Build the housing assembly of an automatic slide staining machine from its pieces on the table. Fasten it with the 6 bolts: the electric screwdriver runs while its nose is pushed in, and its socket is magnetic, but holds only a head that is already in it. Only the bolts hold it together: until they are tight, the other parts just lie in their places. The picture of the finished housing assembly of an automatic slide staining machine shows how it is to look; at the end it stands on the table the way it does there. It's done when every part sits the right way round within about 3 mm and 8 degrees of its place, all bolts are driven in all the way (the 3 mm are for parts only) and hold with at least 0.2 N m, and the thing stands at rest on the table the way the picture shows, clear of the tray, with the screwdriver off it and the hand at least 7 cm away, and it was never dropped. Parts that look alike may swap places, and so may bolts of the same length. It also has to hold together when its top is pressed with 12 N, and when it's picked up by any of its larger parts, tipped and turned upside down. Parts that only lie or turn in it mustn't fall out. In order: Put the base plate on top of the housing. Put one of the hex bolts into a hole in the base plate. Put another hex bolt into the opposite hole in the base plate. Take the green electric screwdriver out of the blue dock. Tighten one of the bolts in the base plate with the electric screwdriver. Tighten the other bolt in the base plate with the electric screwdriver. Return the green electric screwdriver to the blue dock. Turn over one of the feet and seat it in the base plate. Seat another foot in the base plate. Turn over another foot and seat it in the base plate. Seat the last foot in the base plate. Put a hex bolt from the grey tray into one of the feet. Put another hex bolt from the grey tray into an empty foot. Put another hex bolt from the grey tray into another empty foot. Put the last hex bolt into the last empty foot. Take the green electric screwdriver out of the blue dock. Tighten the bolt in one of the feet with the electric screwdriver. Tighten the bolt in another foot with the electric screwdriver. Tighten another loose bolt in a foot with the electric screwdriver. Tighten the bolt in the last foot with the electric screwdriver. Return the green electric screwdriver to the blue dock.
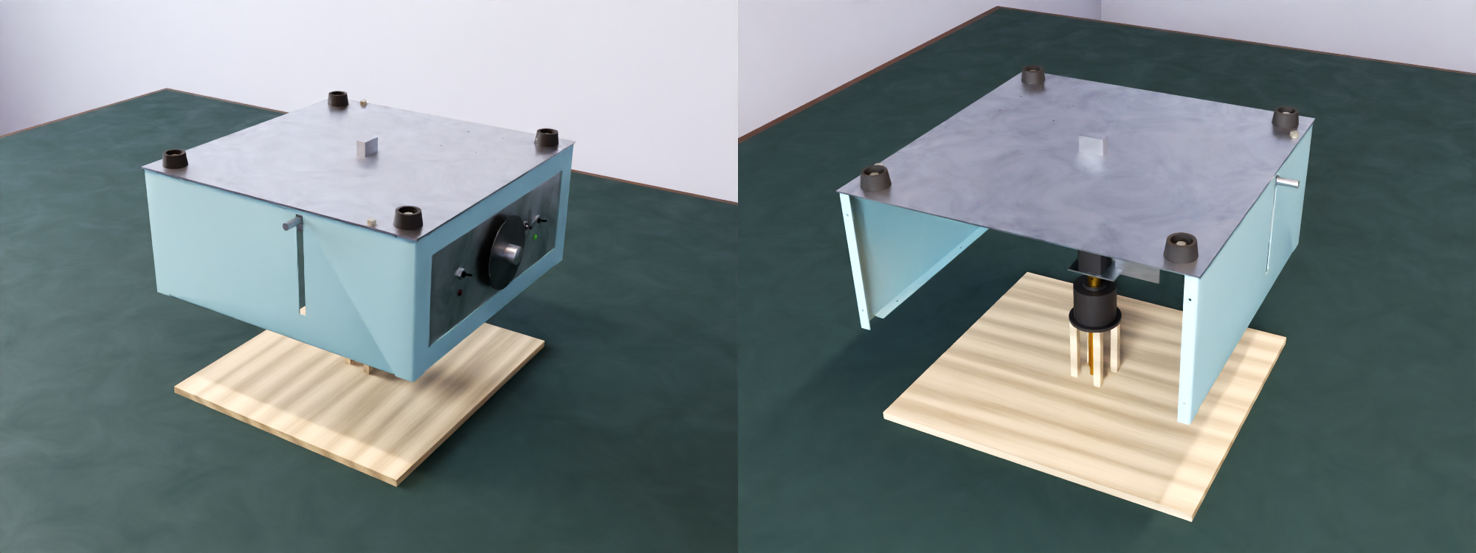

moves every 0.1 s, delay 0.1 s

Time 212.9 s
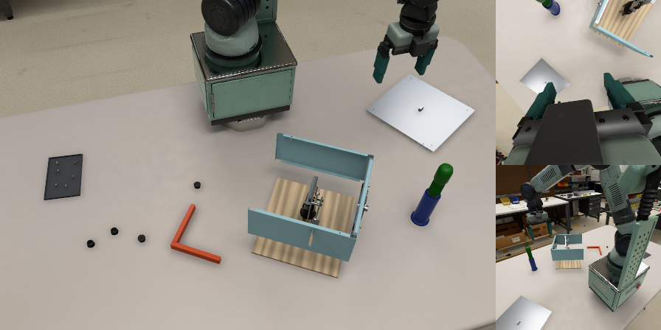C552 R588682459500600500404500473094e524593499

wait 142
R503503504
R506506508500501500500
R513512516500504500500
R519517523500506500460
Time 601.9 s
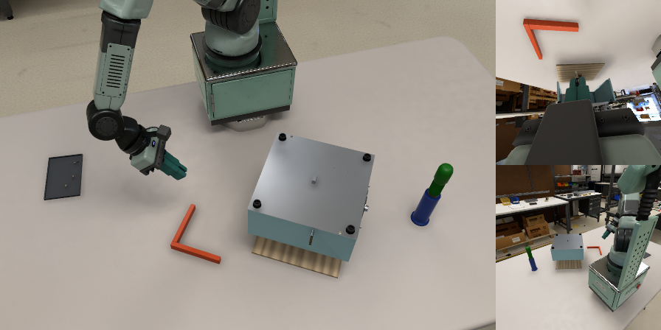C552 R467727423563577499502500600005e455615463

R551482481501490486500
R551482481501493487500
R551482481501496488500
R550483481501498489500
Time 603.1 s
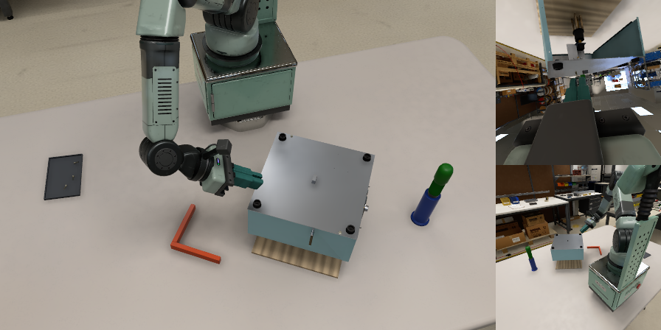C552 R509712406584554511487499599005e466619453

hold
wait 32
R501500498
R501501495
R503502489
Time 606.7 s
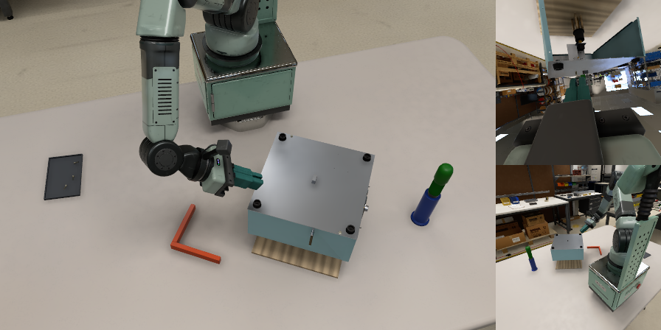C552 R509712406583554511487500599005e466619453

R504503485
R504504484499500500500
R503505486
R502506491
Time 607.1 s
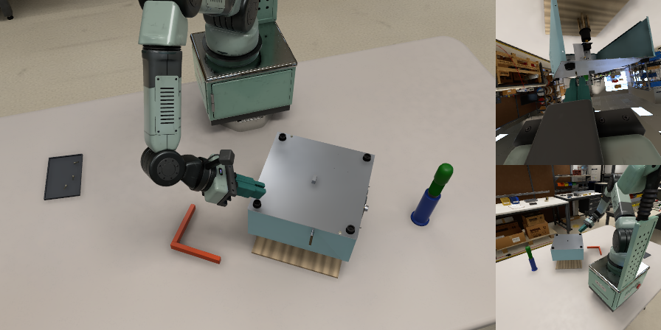C552 R511714400583554511487500599005e467622450

R501505497
R500503499
R500502500
hold
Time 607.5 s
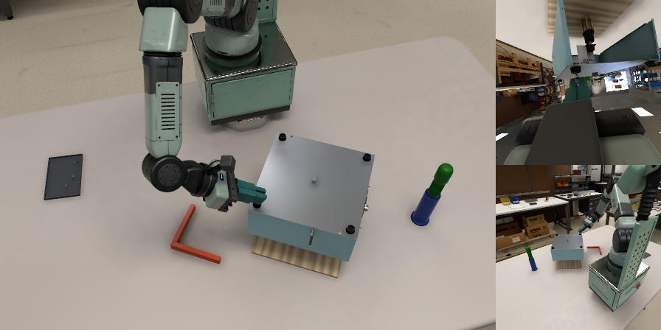C552 R511715398583554511487500599005e467624448

R500502500
hold
R500501499
hold
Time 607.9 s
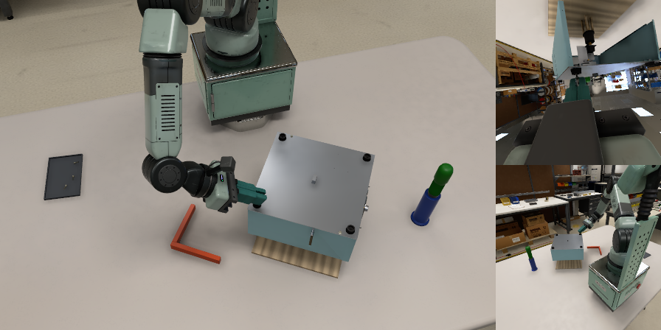C552 R511716398583554511487500599005e467625448

R501500499
R501500500
R501501502
hold
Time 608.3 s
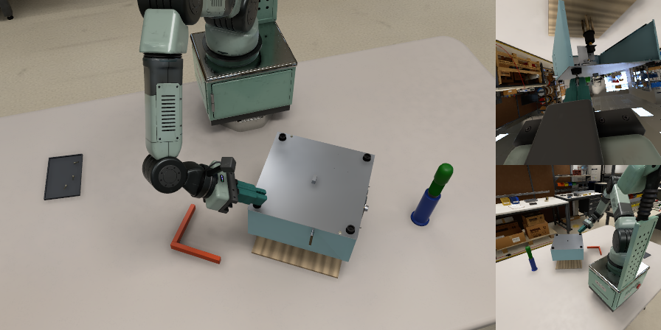C552 R511716398583554511487500599005e467625448

hold
R500500500501500498500
R500500499501500494500
R499500499501500490500
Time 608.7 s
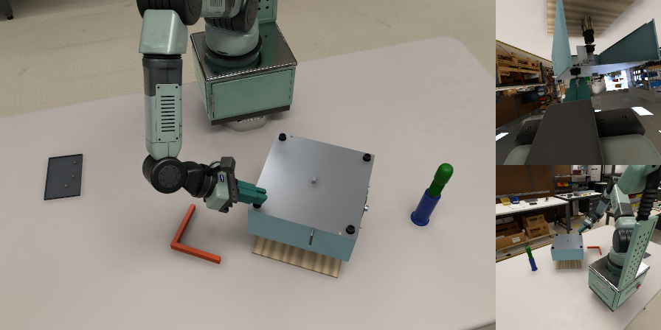C552 R511716399584552511487500599005e467625448

R497500499501500489500
R497500500502500488500
R498500500502500489500
R499500500501500492500
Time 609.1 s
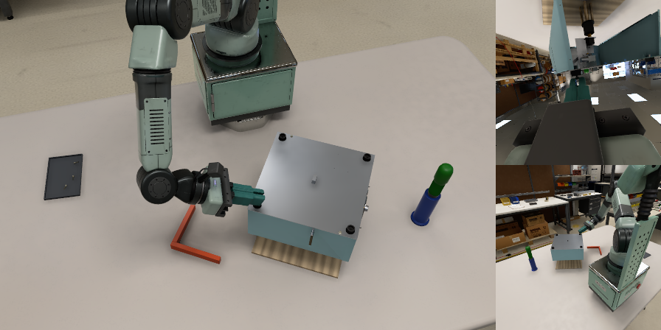C552 R510716398592538512487500599005e462631446

hold
hold
hold
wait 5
R500501500500500499500
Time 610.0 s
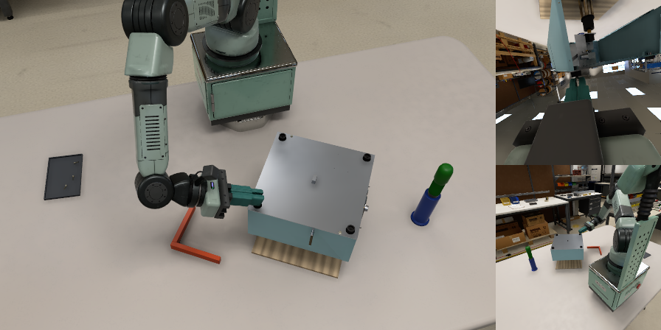C552 R510716398593534512487500599005e459634445

hold
R499502500
R500501500500500499500
R500501500
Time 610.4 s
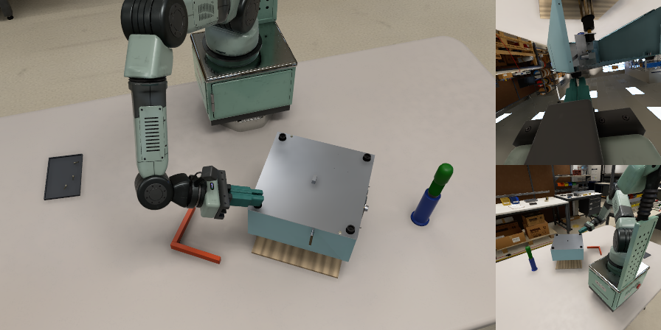C552 R510717398594533512487500599005e459635445

R500501500
hold
hold
hold
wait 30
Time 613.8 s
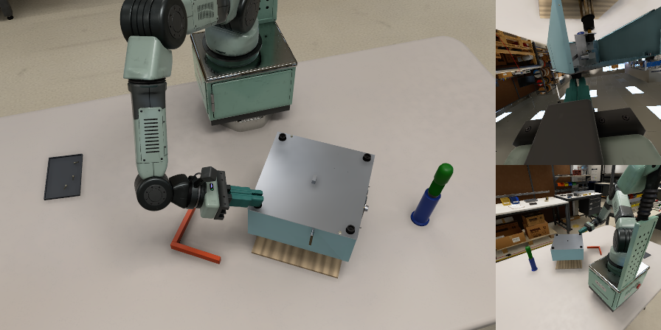C552 R510717398594532512487500599005e459636444

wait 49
R500500500500500500514
R500500500500500500507
hold
hold
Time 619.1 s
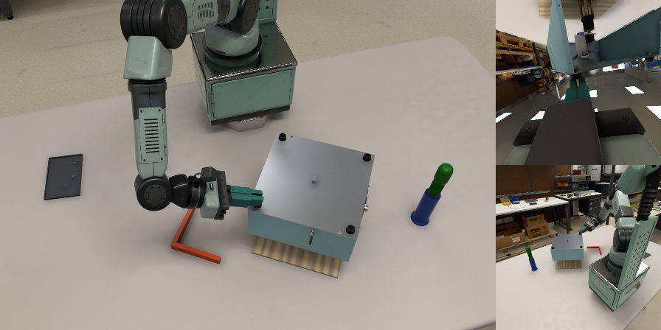C552 R510717398594532512487500599007e459636444

hold
R500498500
R499495500
R494492503500500502500
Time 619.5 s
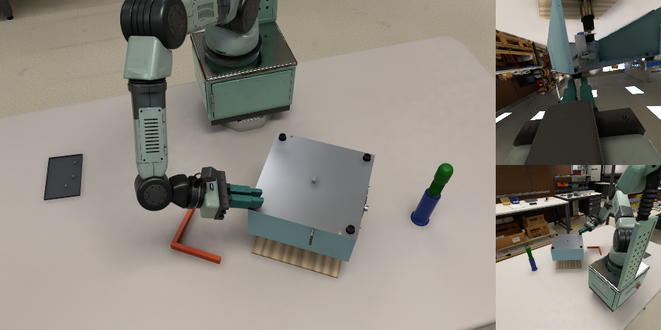C552 R510717398594532512487500599012e459636444

R487489507500500504500
R475490512499498507500
R463494517498496510508
R453503522498493515500
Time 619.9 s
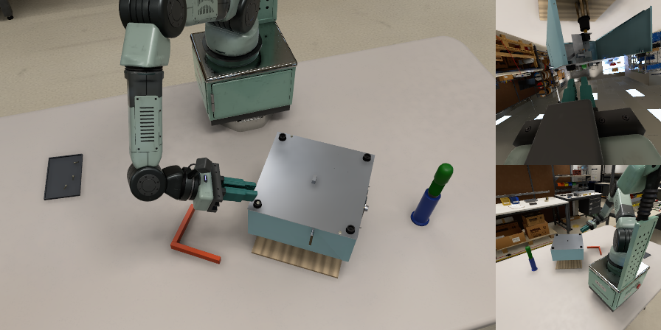C552 R505713401592537513486500599012e458630448

R449511524497490518500
R446516524495486519500
R444517524494483520500
R445519524493481520500
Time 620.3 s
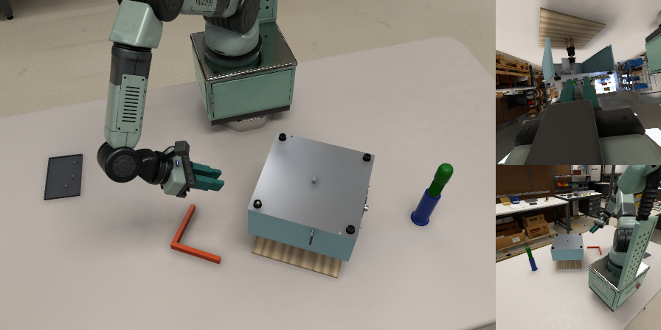C552 R484716410579558521473501596020e458624452

R445520526491479521500
R444522526489477520500
R444522524488477520500
R445522522487477518500
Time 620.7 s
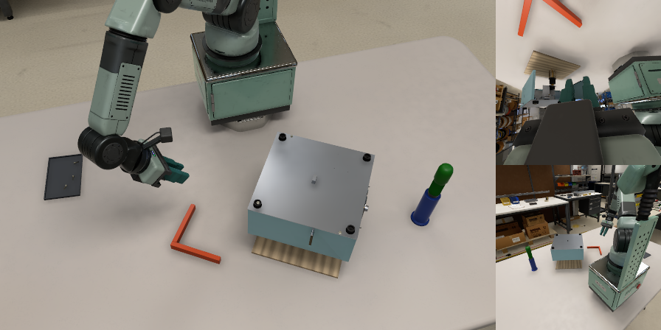C552 R462724421552580531447501585020e459620455

R445521522486476517500
R446519521485475515500
R445518520484475513500
R446519519484476510500
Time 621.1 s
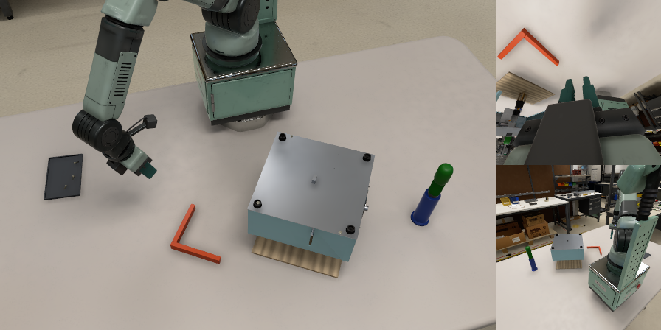C552 R439733430521594526423500563020e457616460

R447520519485476509500
R447520520486476507500
R449519520488477505500
R450519521492478502500
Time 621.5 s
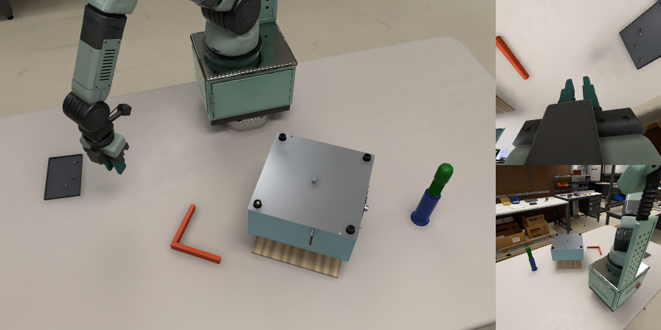C552 R418740438504600509406500533020e447615468

R452519520495479501500
R453522522497481501500
R453525523499482501500
R459526520500485500500
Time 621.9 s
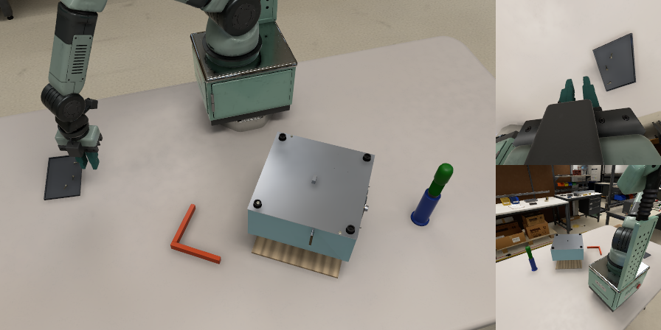C552 R397749447500600500400500504020e431623478

R466525516500489500500
R475522512500493501500
R485515507499496501500
R492508503
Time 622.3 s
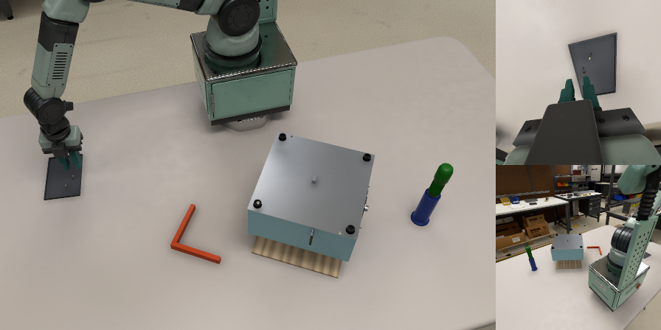C552 R383759454500600501401500487020e419634483

R497503501
hold
hold
R500500500
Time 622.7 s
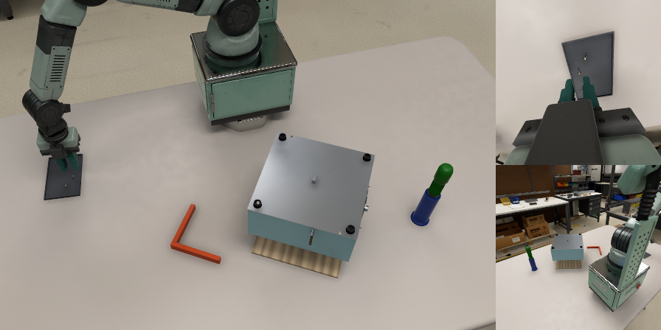C552 R381761455500600500401500485020e418636484

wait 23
R500501500500500500490
R499504501
R498509503
R497515505500499500500
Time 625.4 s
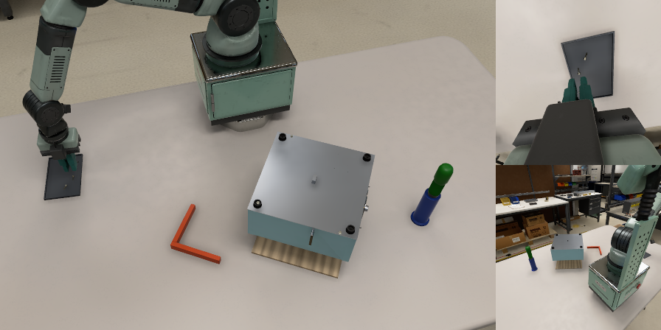C552 R381762455500600500401500485009e418636484

R498518505
R498516504
R499511502
R499507501
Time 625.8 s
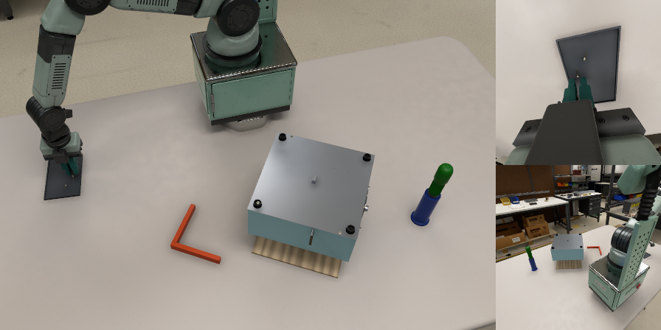C552 R380769457500600500401500484009e415641484

R500505500
hold
hold
R500500500
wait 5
